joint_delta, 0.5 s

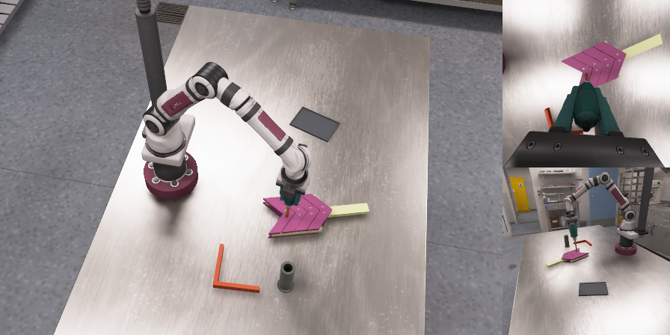R joints 21 31 93 -10 73 54, 391 -114 162, -4 18 -98, 98 -18 -7, 30. Camera 445 -1022 1514, -11 59 -80, 98 19 1

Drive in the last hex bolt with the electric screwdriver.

R566571407526617373470
